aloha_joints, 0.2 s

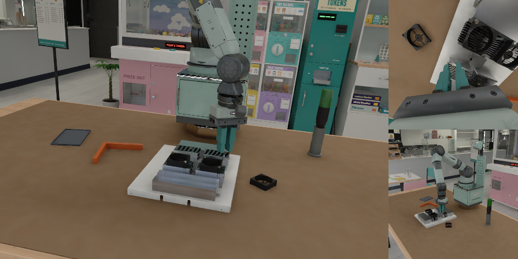R joints 12 51 37 122 -66 31 -138, 377 94 92, 0 0 -100, 56 -83 0, 15. Camera 1210 152 428, -93 -17 -33, -20 98 7
[0.207, 0.891, 0.646, 2.128, -1.159, 0.536, -2.401, 0.16]

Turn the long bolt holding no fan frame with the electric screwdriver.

[0.196, 0.903, 0.631, 2.123, -1.175, 0.527, -2.387, 0.16]
